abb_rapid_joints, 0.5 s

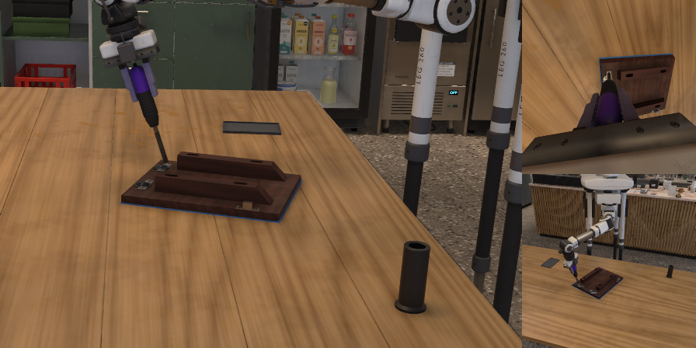R joints 6 101 110 54 62 97 -112, 761 -311 172, -26 16 -95, -79 52 31, 32. Torso joints 658. Base. Camera 1517 1317 591, -52 -80 -31, -85 53 5
MoveAbsJ [5.9,100.5,110.3,53.5,62.3,96.8,-112.4], vmax, fine, tool0;
g_MoveTo 31.8;
Set_torso [658.5];
Set_base [0.0,0.0,0.0];

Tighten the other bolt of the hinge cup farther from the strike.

MoveAbsJ [-1.7,104.6,108.6,69.2,64.0,88.2,-119.2], vmax, fine, tool0;
g_MoveTo 0.0;
Set_base [0.0,0.1,0.0];
